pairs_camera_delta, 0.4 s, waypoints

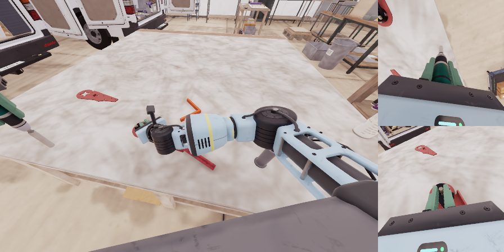R -197 -12 552, -59 -26 76, 76 -50 41, 13. L -495 -25 346, 0 66 75, -74 50 -44, 30. Base. Head -10 49. Camera 491, 0 -65 -76

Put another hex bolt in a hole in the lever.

R: position x=+0 y=+2 z=+3 rotation rx=+0.1 ry=-0.1 rz=+0.2 grip=-13 | L: position x=+1 y=-1 z=-1 grip=-30
